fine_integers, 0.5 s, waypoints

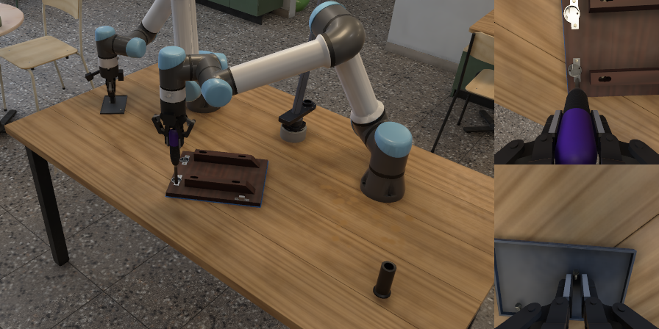R 314 -698 788, 0 0 -100, -65 -76 0, 9. L 531 -93 955, 1 -1 -100, -50 86 -1, 31. Camera 1465 943 1866, -63 -50 -59, -64 77 4
31401,-69763,78820,29472,-10782,33,851,53081,-9255,95526,-8155,30257,-179,3119

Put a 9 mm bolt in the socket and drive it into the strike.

31404,-69762,78708,29469,-10779,45,0,53078,-9251,94926,-8149,30250,-219,2126
